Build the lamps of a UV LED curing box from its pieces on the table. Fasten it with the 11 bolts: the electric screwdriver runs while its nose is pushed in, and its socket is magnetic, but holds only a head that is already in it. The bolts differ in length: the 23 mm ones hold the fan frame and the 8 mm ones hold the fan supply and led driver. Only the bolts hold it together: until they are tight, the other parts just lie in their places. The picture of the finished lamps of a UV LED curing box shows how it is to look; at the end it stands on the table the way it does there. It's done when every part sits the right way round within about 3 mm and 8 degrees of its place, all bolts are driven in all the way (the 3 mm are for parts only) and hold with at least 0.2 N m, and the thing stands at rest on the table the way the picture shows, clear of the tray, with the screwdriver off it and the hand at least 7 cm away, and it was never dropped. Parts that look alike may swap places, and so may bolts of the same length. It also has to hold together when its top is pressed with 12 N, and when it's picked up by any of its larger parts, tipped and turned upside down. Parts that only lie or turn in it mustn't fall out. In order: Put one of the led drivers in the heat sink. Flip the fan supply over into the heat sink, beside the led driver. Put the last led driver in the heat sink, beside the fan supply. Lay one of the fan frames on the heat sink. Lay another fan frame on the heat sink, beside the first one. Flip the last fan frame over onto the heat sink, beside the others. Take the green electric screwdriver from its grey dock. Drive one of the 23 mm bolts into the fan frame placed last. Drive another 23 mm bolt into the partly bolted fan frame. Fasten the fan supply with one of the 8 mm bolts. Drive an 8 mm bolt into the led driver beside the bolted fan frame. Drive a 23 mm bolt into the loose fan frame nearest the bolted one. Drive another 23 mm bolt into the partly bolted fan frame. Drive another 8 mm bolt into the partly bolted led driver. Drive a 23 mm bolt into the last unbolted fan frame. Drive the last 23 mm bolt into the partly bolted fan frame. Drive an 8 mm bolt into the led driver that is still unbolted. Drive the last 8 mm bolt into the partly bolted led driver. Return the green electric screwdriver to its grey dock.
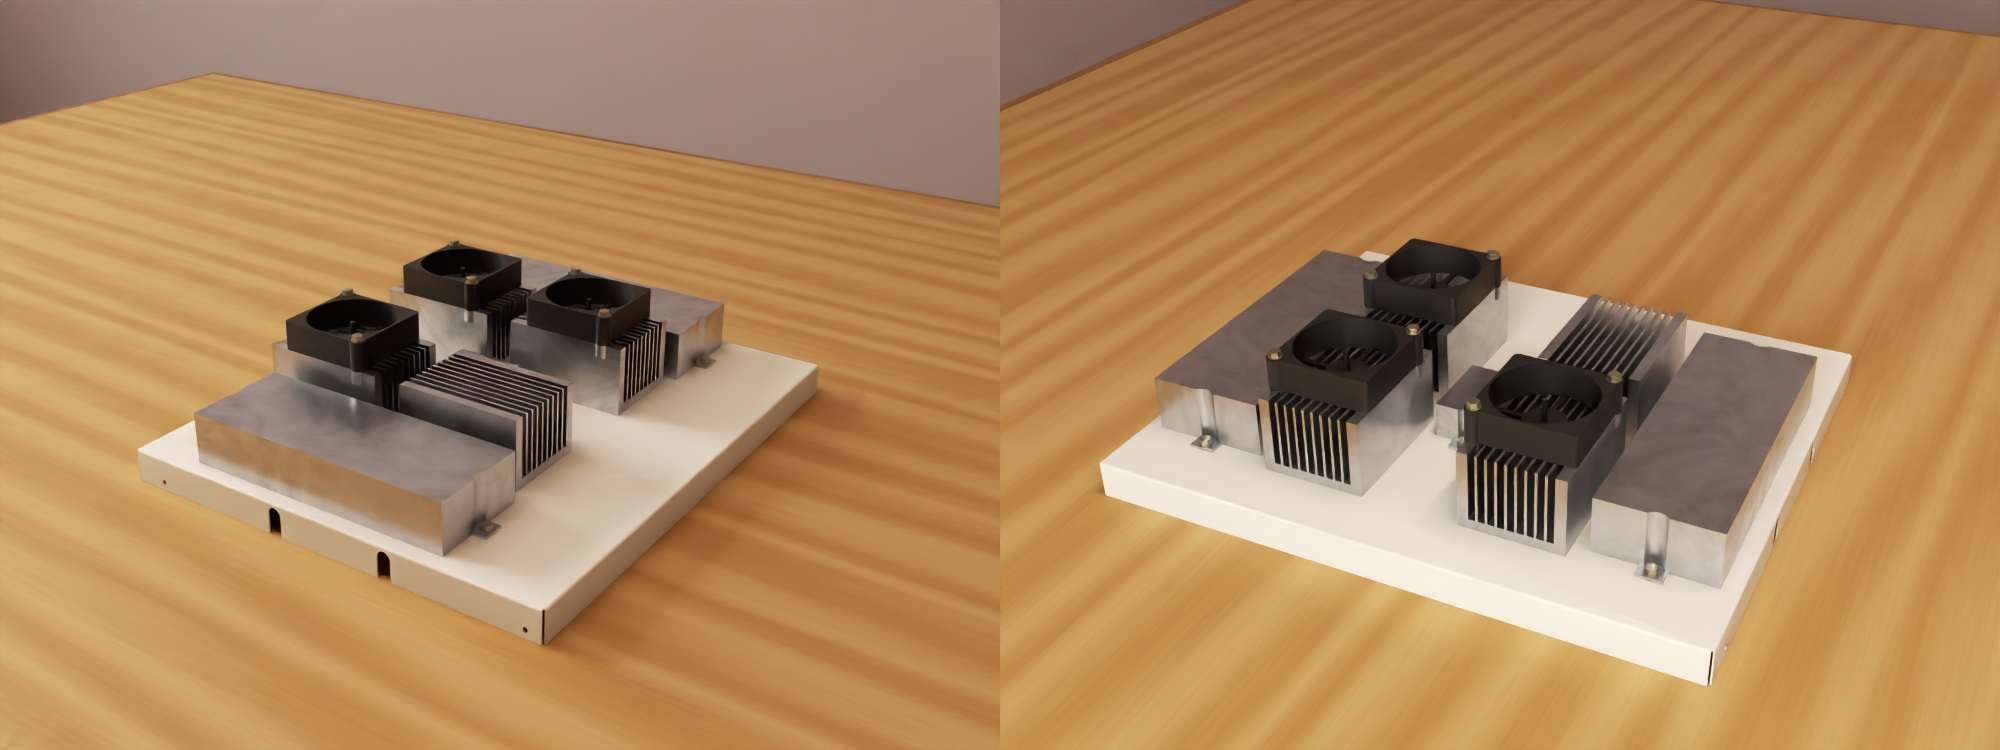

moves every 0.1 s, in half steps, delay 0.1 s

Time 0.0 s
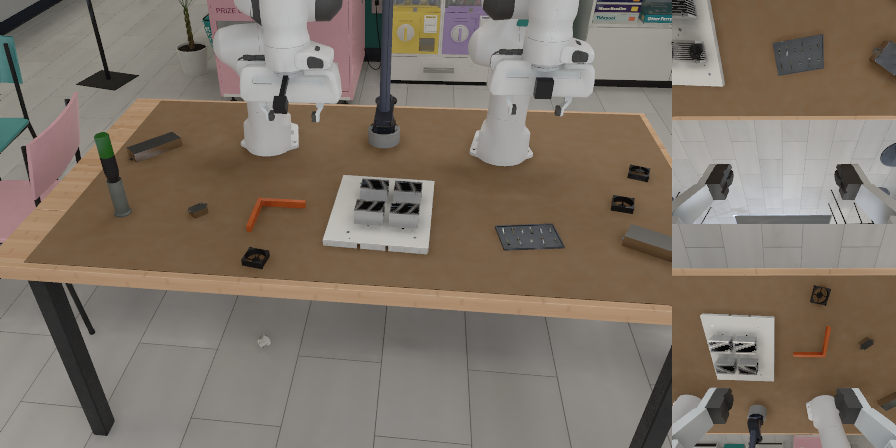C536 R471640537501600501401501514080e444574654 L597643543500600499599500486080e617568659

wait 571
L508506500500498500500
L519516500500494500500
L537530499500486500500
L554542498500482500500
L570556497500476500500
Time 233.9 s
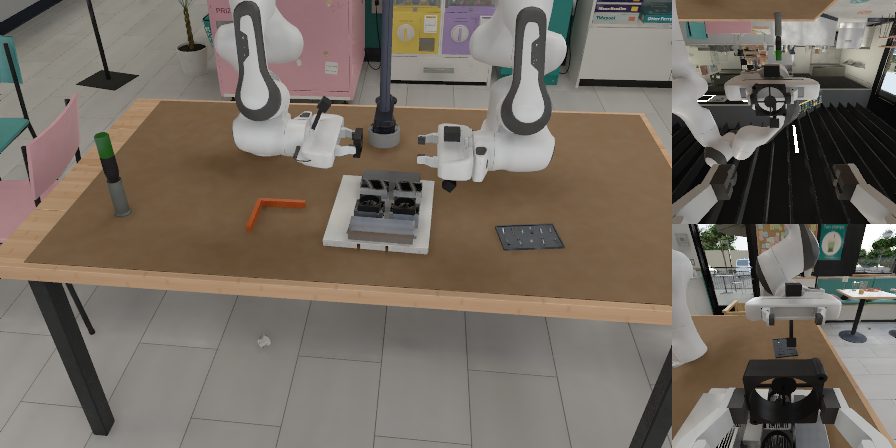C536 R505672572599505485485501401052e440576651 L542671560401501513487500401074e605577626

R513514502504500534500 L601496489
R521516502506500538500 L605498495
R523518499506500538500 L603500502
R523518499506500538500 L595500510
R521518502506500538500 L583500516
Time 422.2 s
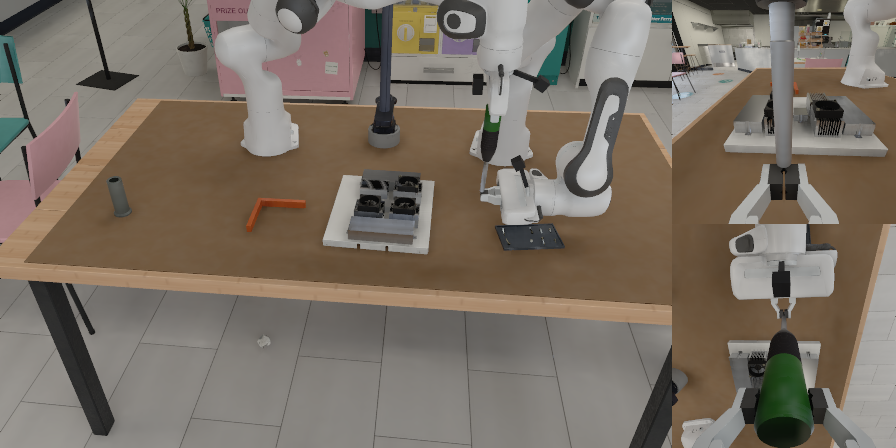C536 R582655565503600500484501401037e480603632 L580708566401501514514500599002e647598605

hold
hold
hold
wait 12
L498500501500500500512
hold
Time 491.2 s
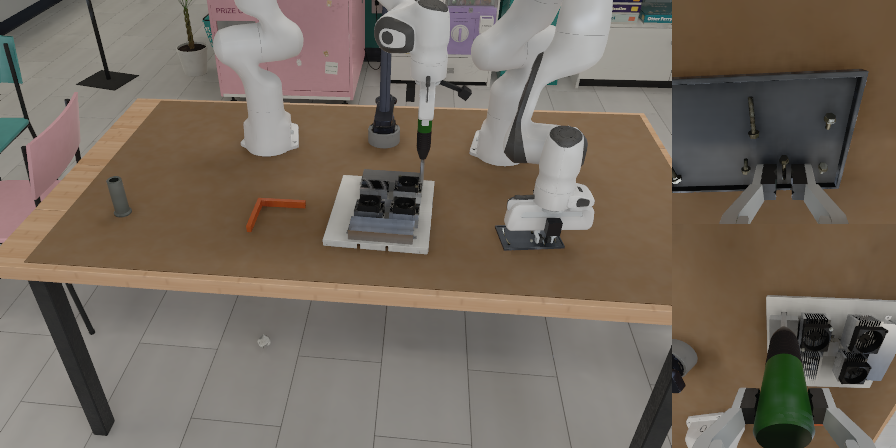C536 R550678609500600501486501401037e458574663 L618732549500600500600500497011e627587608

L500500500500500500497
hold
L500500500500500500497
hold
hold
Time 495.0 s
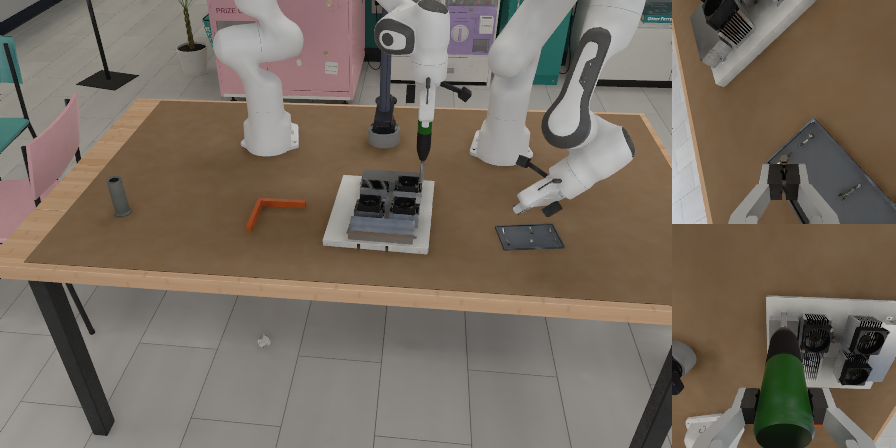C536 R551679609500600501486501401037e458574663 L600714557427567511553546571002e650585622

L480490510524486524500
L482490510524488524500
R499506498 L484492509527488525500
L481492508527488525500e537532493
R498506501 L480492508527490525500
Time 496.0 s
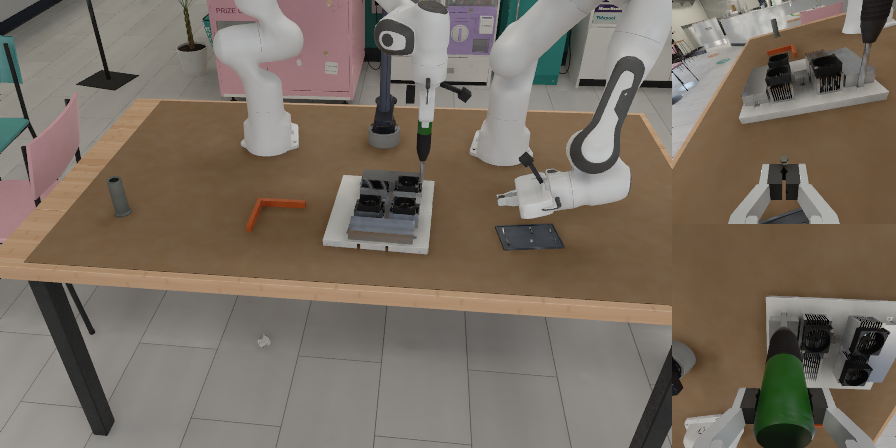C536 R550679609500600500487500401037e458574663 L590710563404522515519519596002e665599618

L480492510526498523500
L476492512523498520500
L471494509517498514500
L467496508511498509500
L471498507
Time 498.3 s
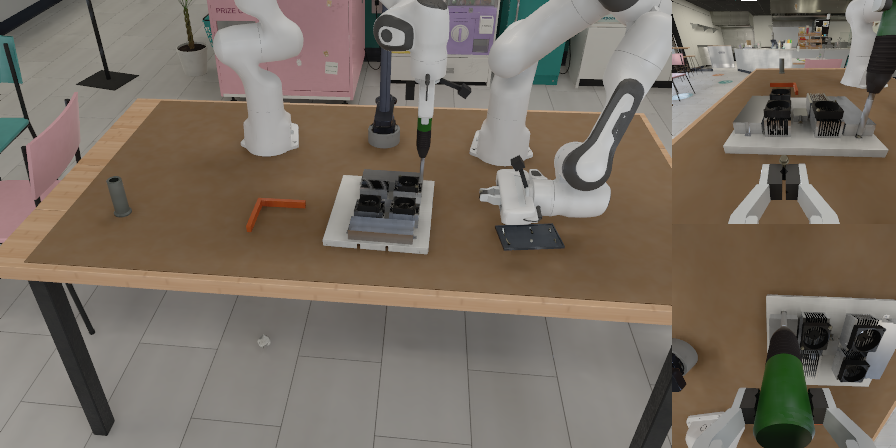C536 R550676609500600500486500401037e458573665 L580708566401500514514501599002e669608613

R507442496500518500500
R512436490500526500500
R515438481500534500500
R522450468500536500500
R529466453500538500500
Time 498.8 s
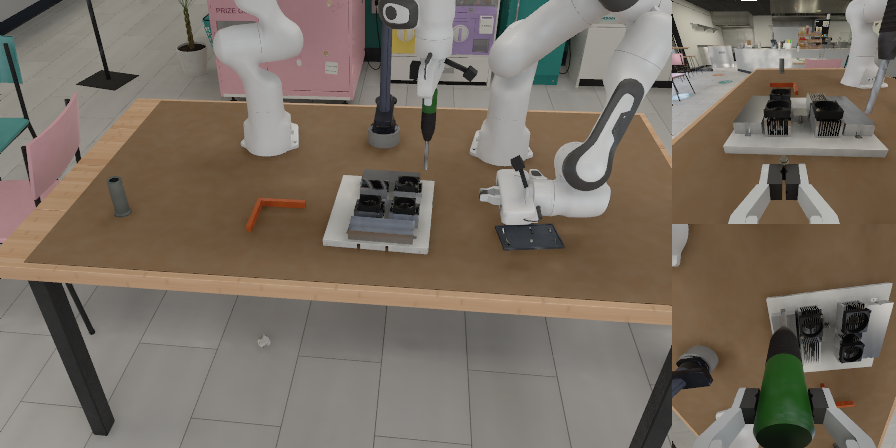C536 R553662607500600500467500406037e457572669 L580708566401500514514501599002e669608613

R537478443500538500500
R541482437500538500500
R543484436501538497500
R543484436501538497500
R542482434499536498500
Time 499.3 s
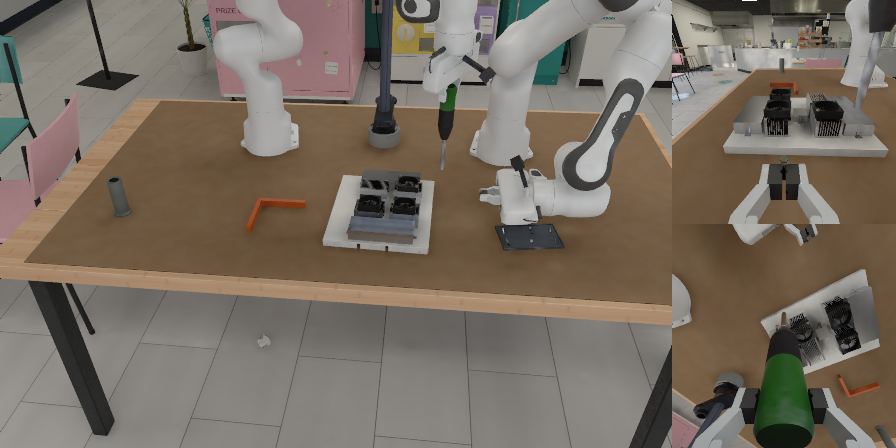C536 R562655593499600501436500423037e462578654 L580708566401500514514501599002e669608613

R545482436498536501500
R546482438500538500500
R544482438499538498500
R540482439499536498500
R538484446499532498500
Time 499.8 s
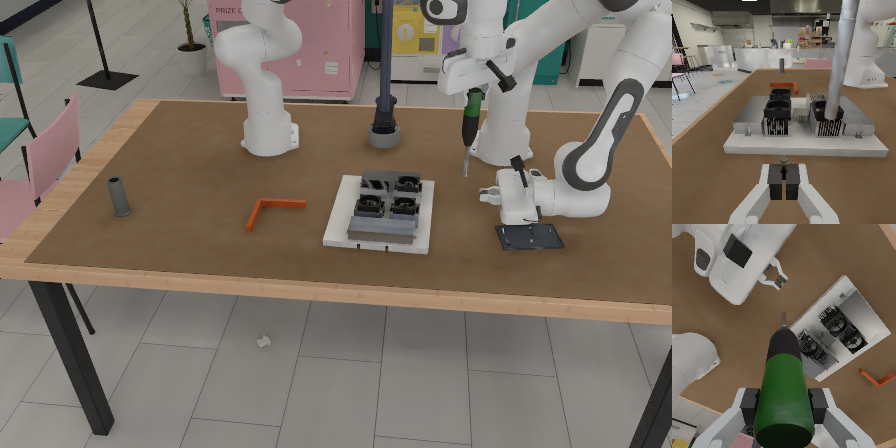C536 R573651576500600501413500450037e472590640 L580708566401500514514501599002e669608613

R533488456498526501500
R522490470498516501500
R514492483499508498500
R505494490499504498500
hold
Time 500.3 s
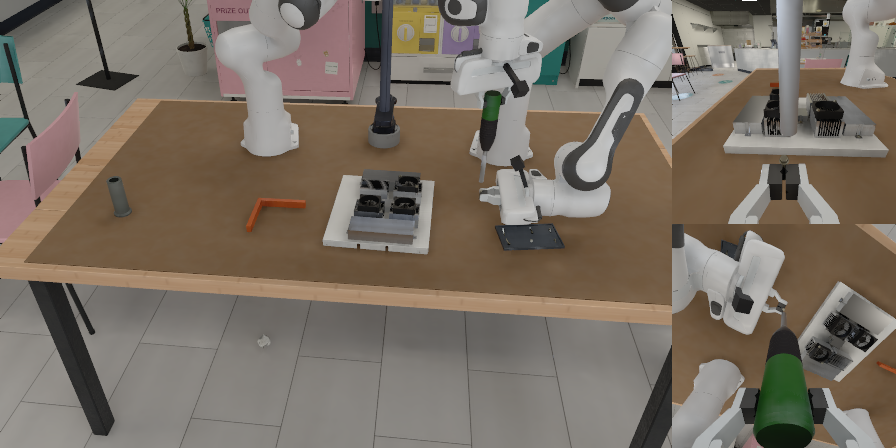C536 R580648566500600501405500469037e482602635 L580708566401500514514501599002e669608613

R501498502
hold
hold
hold
hold
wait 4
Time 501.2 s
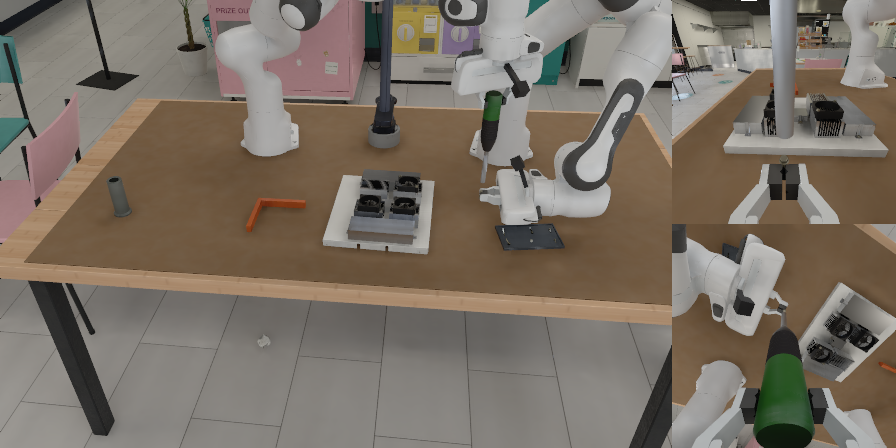C536 R581648565500600501405501469037e483603635 L580708566401500514514501599002e669608613

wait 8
R498500501
R498506501
R500510500
R500512500
R499512498
R499510498
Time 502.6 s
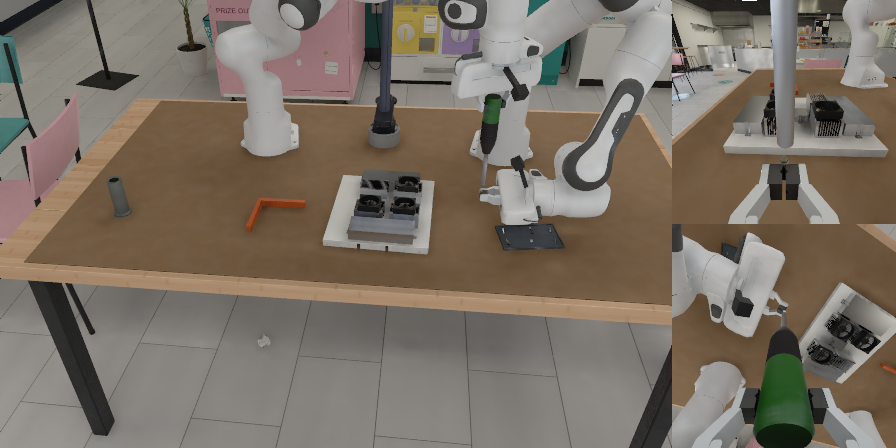C536 R580651566500600501405501469037e482602635 L580708566401500514514501599002e669608613

R500508500 L500498500
hold
hold
hold
hold
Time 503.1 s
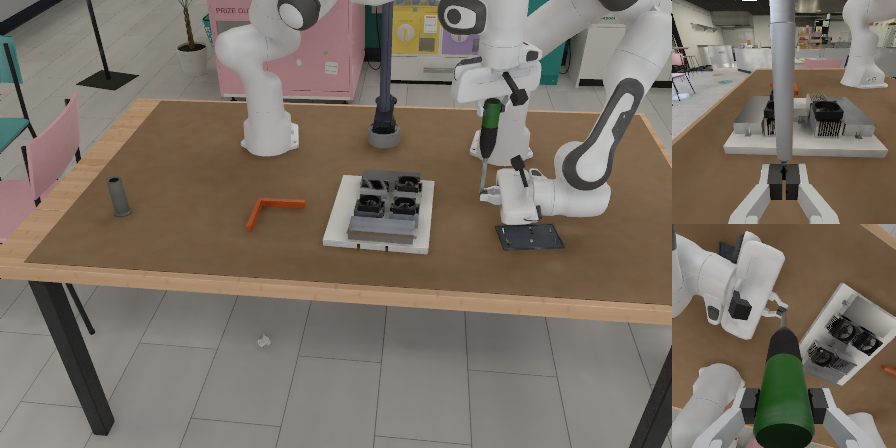C536 R580653565500600501405501469037e482602634 L580708566401500514514501599002e669608613

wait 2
R500498500
R500502500
R500504500
R499506498
R499504498
R500506500
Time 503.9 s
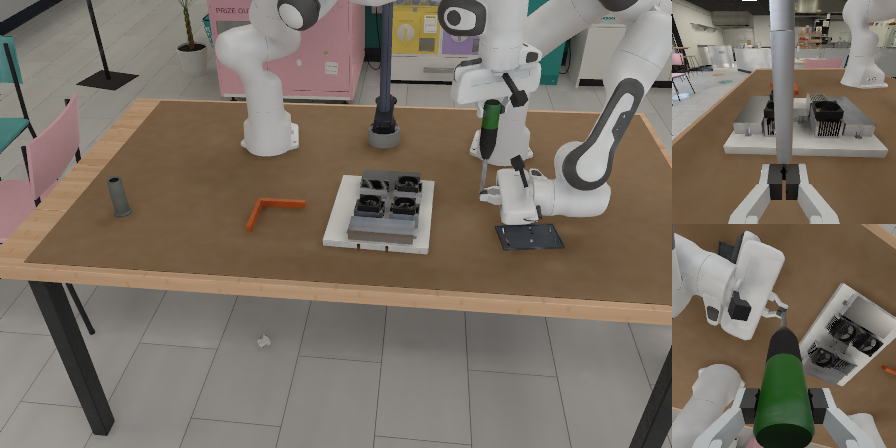C536 R580654565500600501405501469037e482603634 L580708566401500514514501599002e669608613

R500506500
R500506500 L498498501500500500500
hold
hold
hold
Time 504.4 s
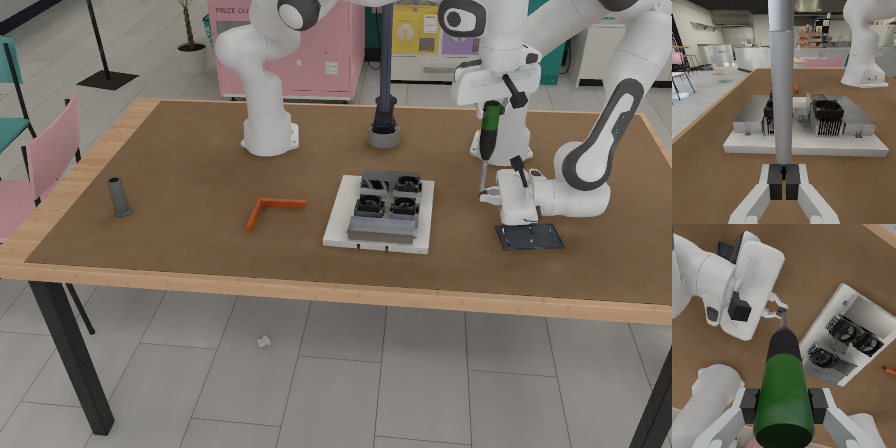C536 R580654565500600501405500470037e482603634 L580708566401501514514501599002e669608613

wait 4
Re505494509
hold
R501502502
hold
R500504500
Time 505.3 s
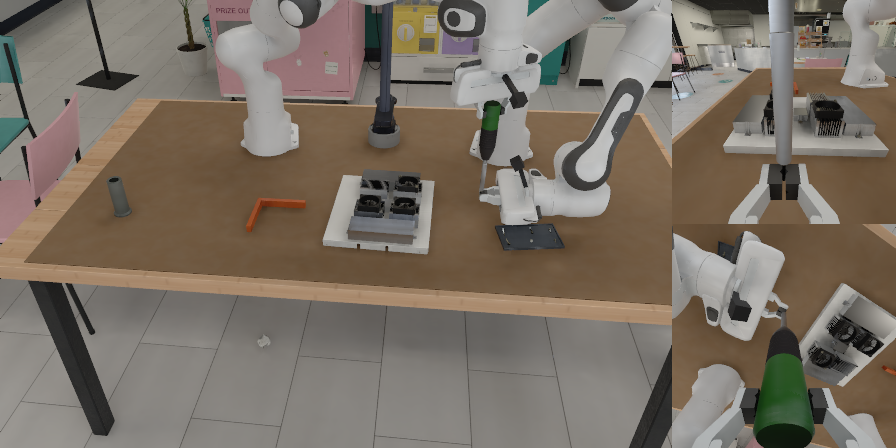C536 R580654565500600501405501470037e483602635 L580708566401501514514501599002e669608613

R500506500500498500500
R500506500500494500500
R500506500500486500500
R500506500500478500500
R502506499500472500500
R502506499500466500500
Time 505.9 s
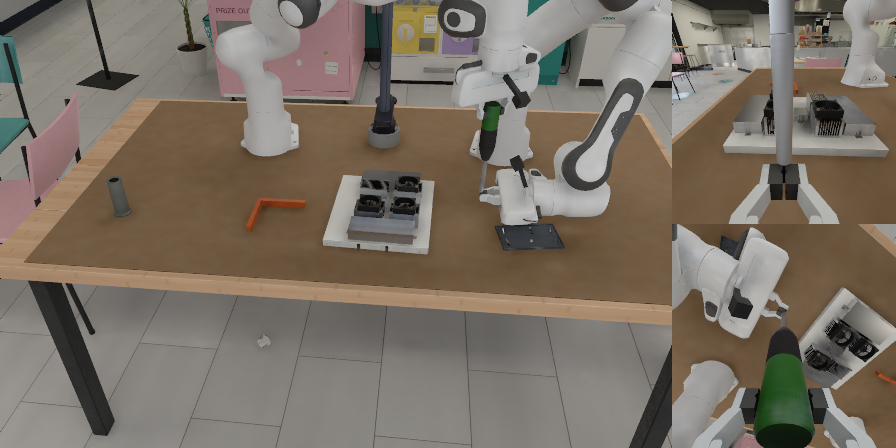C536 R580655565500600501408501461037e482602635 L580708566401501514514501599002e669608613

R500506500500464500500 L500498500500500500497
R498504501499464498500
R498504501500464500500
R500504500500462500500 L500496500501500502507
R502506499500462500500
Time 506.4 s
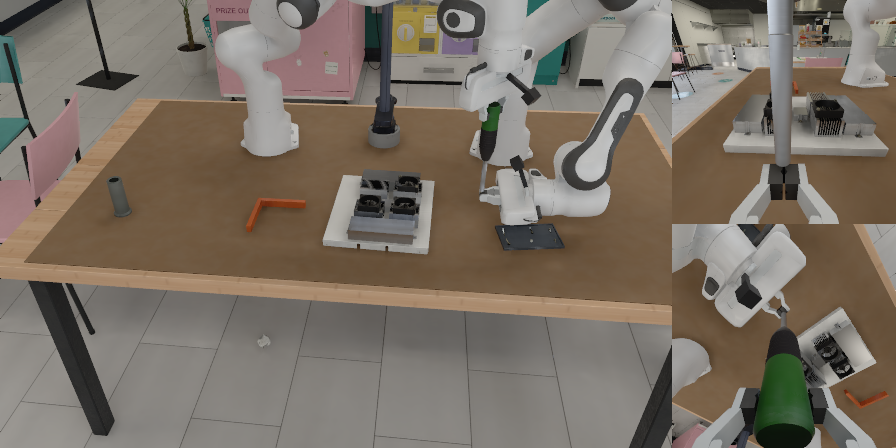C536 R581655565500600501425501433037e482602634 L580708566401501514514501599002e669608613

R500504500500464500500
R500506500500464500500
R502504499500462500500
R502504499500462500500 L500498500
R500504500500464500500
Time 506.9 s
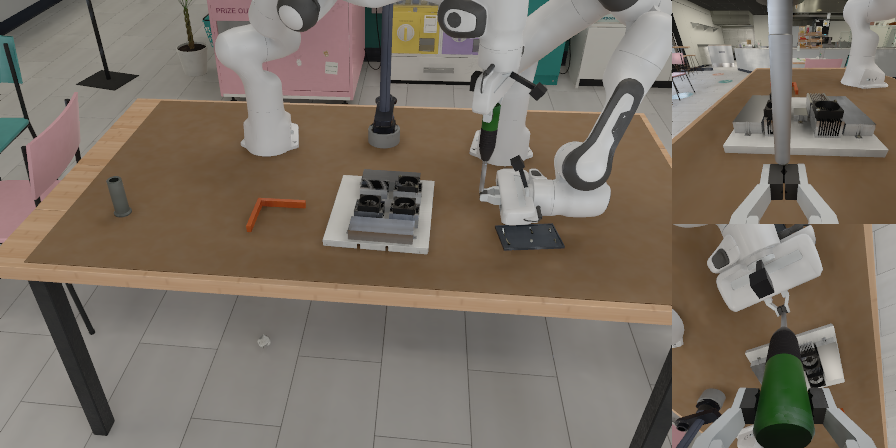C536 R581655565500600501452500412037e481603634 L580708566401501514514500599001e669608613

R500506500501466497500
R500506500502468499500
R500504500500472500500
R500506500500480500500
R498504501500488500500
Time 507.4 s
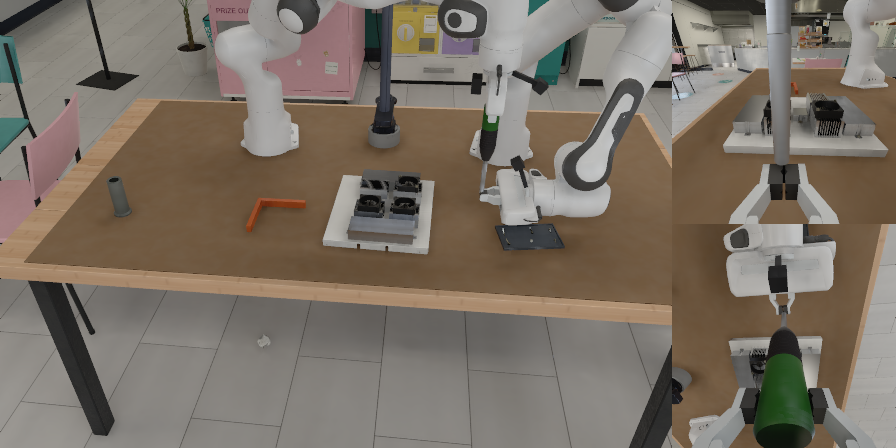C536 R581655566500600501481500402037e481603633 L580708566401501514514500599001e669608613

R500506500
hold
R500506500
hold
hold
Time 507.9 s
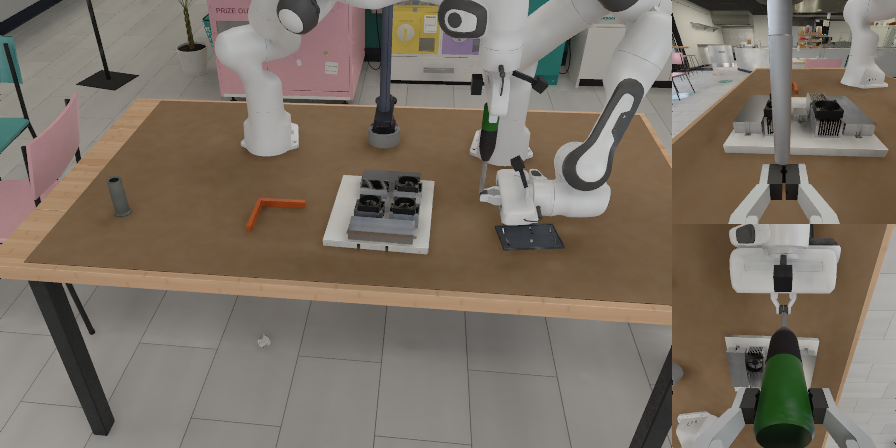C536 R581655566500600501486501401037e481603633 L580708566401501514514500599002e669608613

hold
hold
hold
hold
R500498500
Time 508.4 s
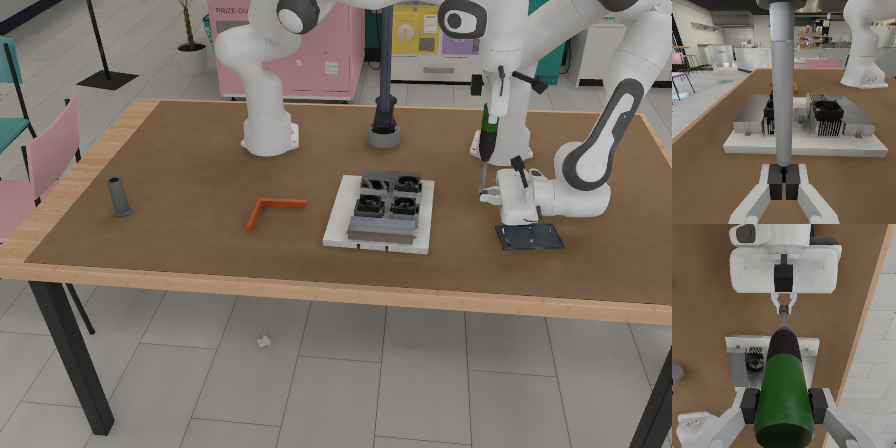C536 R581655566500600501486501401037e481603633 L580708566401501514514500599002e669608613

R502494499
R502486499
R501478497499500498500
R501470497
R499470498
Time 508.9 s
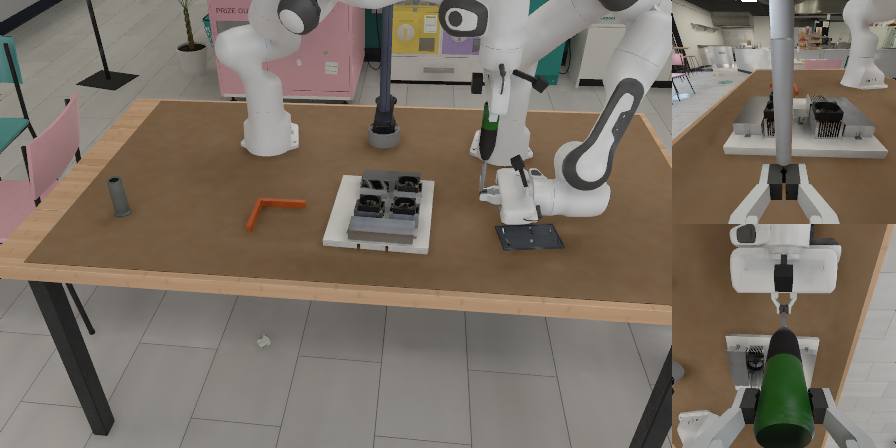C536 R581654566499600501486501401037e481604633 L580708566401500514514500599002e669608613

R501482502
R500488500 L500502500
hold
hold
hold
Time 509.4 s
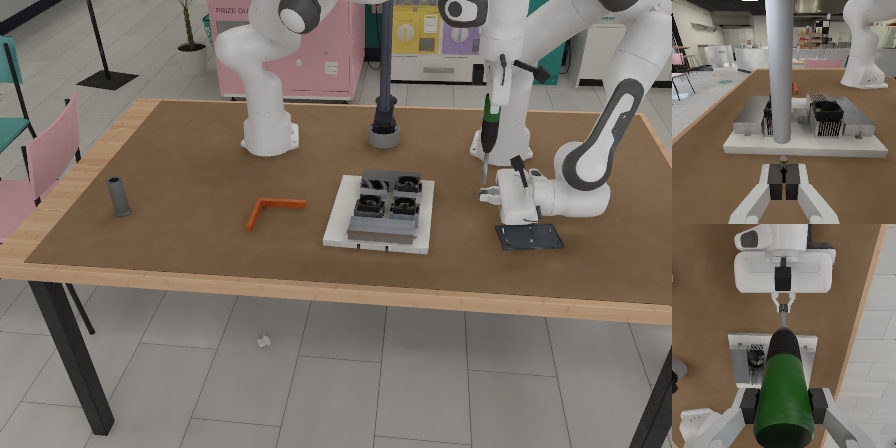C536 R581649565500600501486501401037e482603633 L580708566401500514514500599002e669608613

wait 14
R500498500
R500502500
R498508501
R498514501
R498512501
R499508503
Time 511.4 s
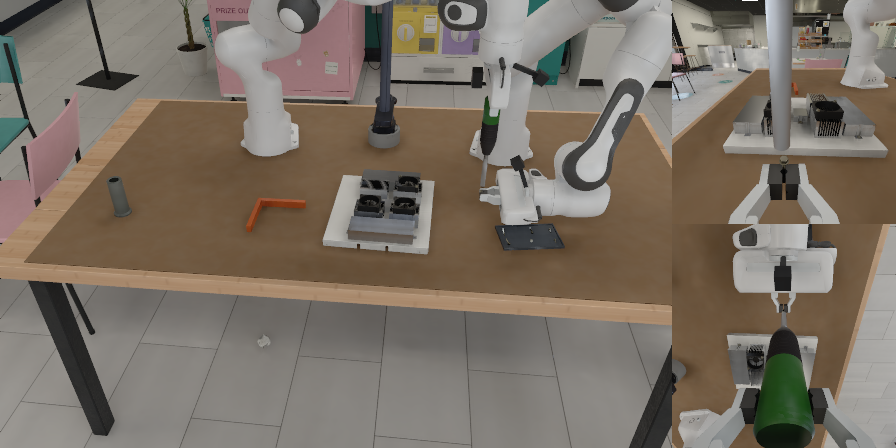C536 R581651566500600501486501401037e481603633 L580708566401500514514500599002e669608613

R498502501 L500498500
hold
hold
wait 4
R501500502
hold
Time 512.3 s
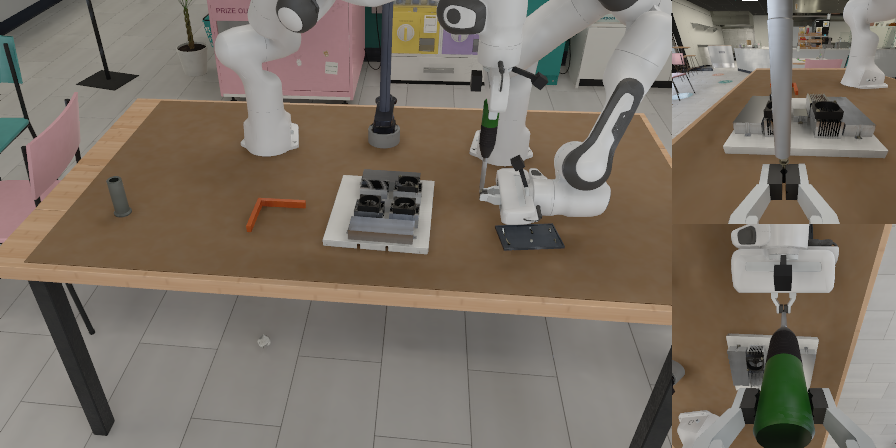C536 R581653566500600501486501401037e481603633 L580708566401500514514500599002e669608613

hold
hold
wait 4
R498498501
hold
R498498501
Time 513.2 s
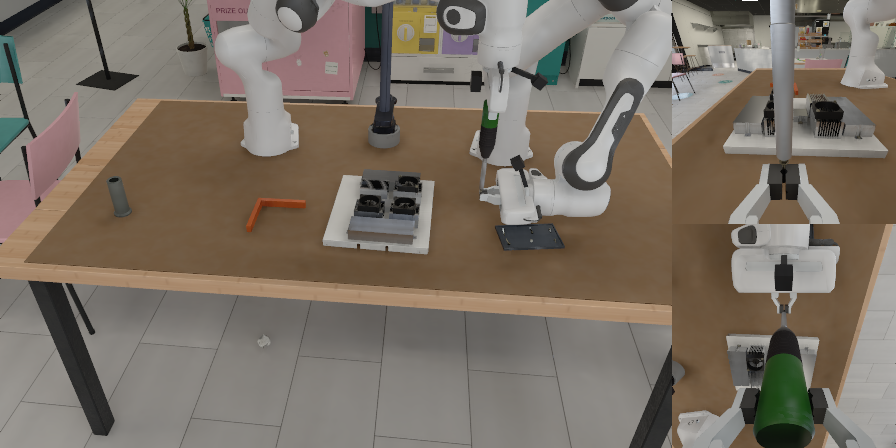C536 R580653566500600501486501401037e480602633 L580708566401500514514500599002e669608613

hold
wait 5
R500500500
R500502500
R500504500
R500504500
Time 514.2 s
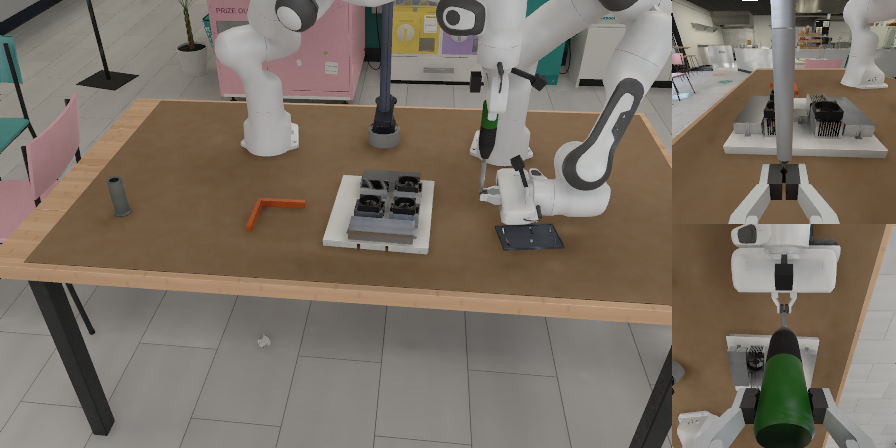C536 R580654566500600501486501401037e480602633 L580708566401500514514500599002e669608613

R500504500
R498504501
R498504501
R500506500
hold
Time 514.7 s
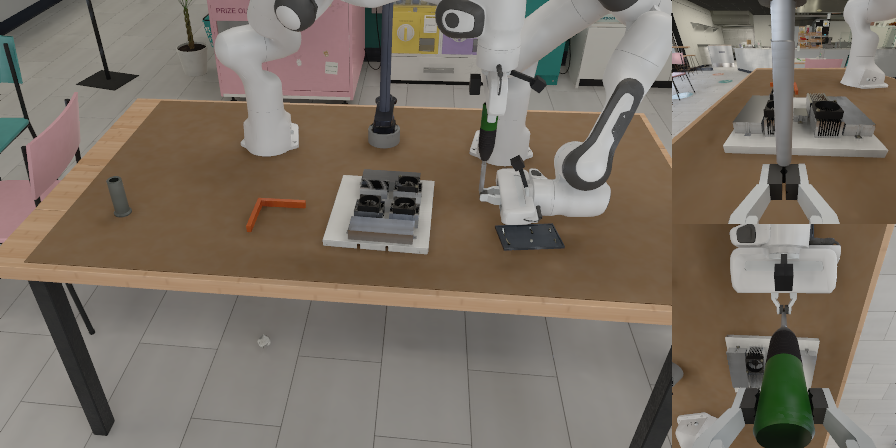C536 R580655566501600500486501401037e480602633 L580708566401501514514500599002e669608613

hold
hold
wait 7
R500504500500502500500
R500504500500506500500
R500504500500514500500
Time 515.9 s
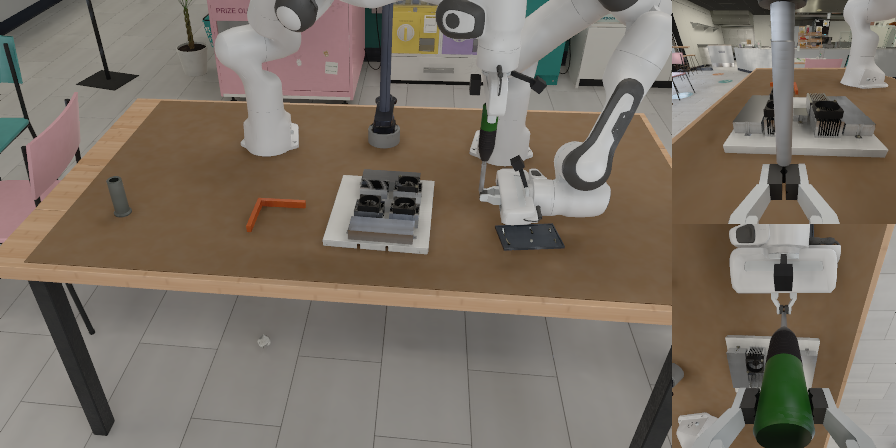C536 R580655566500600501485501401037e480602633 L580708566401501514514500599002e669608613

R500504500500522500500
R500504500500530500500
R500504500500536500500
R501504502501538502500
R501504502500538500500
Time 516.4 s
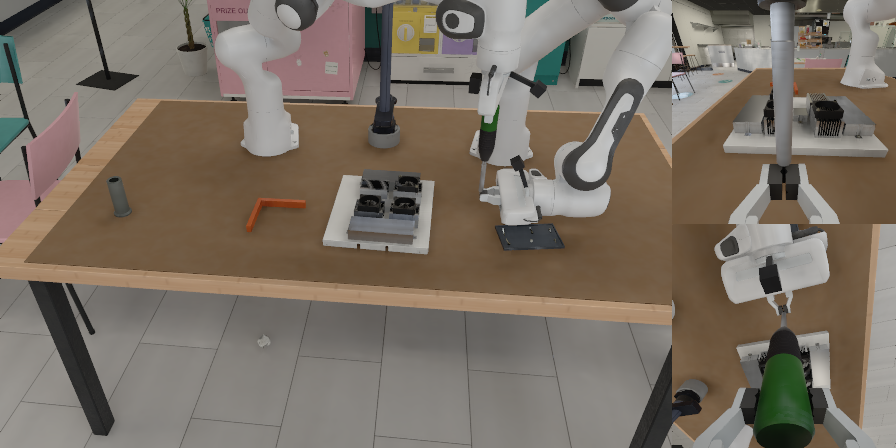C536 R580655566500600501461501408037e480602634 L580708566401501514514500599002e669608613

R501504502500540500500
R501502502500540500500
R501504502500538500500
R500504500502538499500
R499504498502540499500
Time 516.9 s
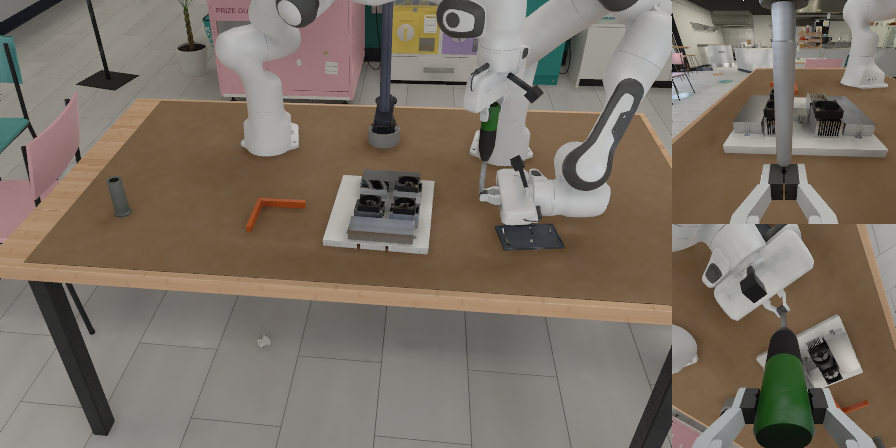C536 R580655566500600500431500428037e481601635 L580708566401501514514500599001e669608613

R500502500502540499500 L500498500500500500490
R501502502500538500500
R501504502501536502500
R500504500500534500500 L500498500500500500507
R500504500500530500500
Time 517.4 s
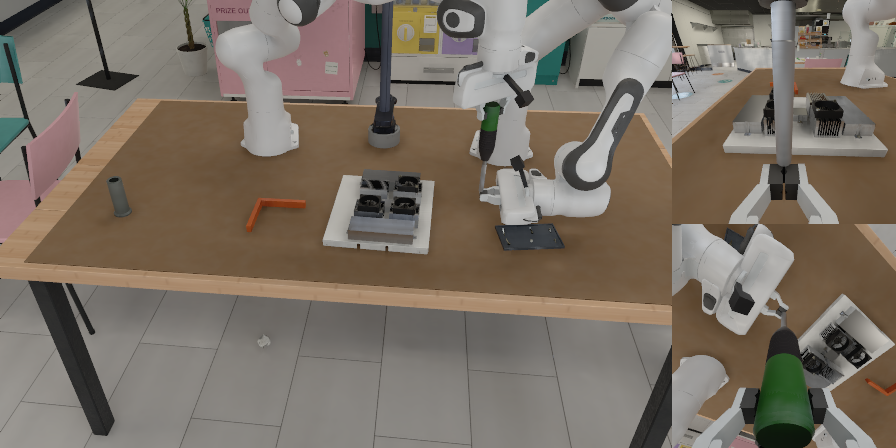C536 R580655566500600501410501457037e482601636 L580708566401501514514500599002e669608613

R500502500500520500500 L500498500500500500490
R500504500501512502500
hold
hold
R498502501502500499500
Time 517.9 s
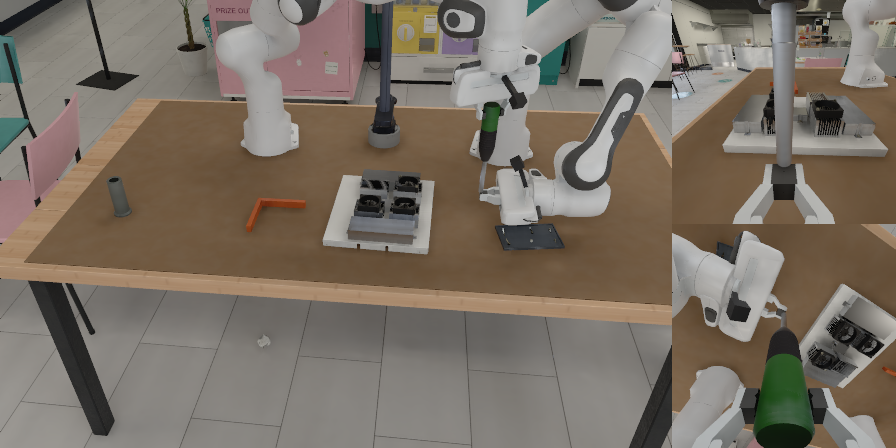C536 R580655566500600500405500469036e483601636 L580708566401501515515500599000e669608613

hold
R500502500
hold
hold
R500496500500500500500 L500500500
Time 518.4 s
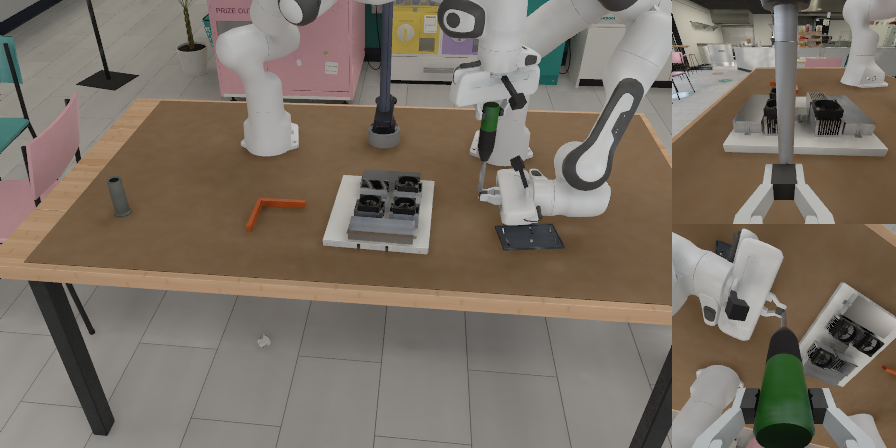C536 R580655566500600501405500470037e483601636 L580708566401501514514500599000e669608613

hold
hold
hold
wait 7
L500500500500500500514
hold
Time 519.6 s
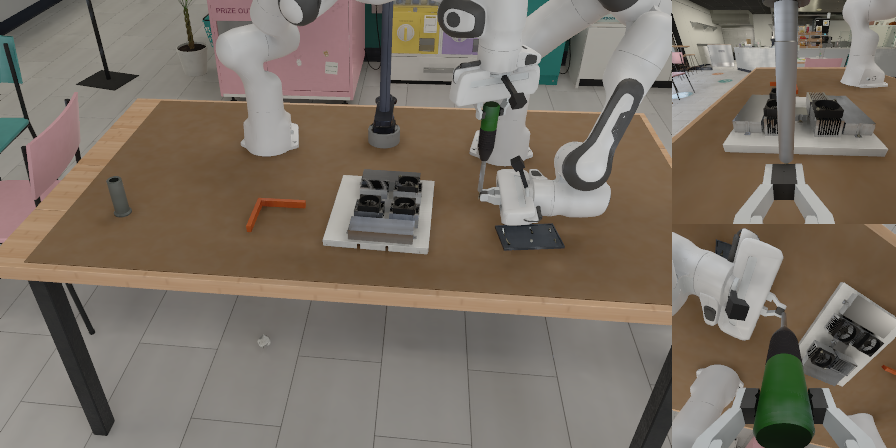C536 R580655566500600501405500470037e483601636 L580708566401501514514500599000e669608613

hold
hold
hold
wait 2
R500498500
hold
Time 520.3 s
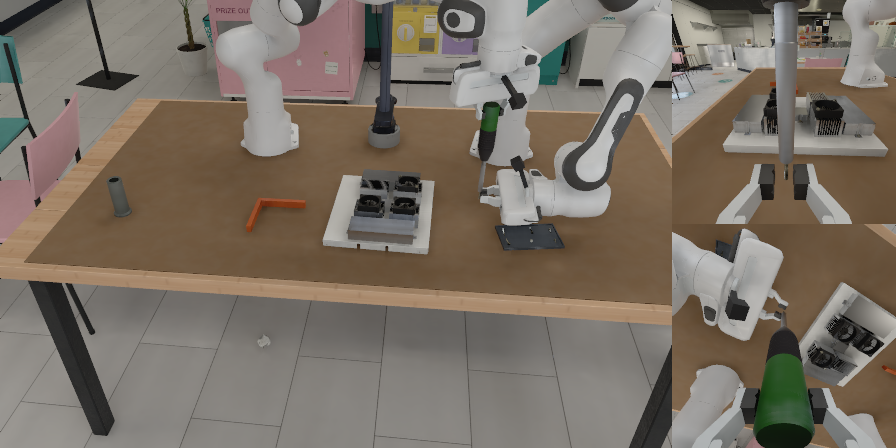C536 R580655566500600501405500470037e483601636 L580708566401501514514500599014e669608613

R500494500 L506498500
R498490501 L512498498
R492486502500494500500 L524500497497500499500
R482486503500488500500 L532500494494500500500
R466488506500480500500 L534500494487500498500
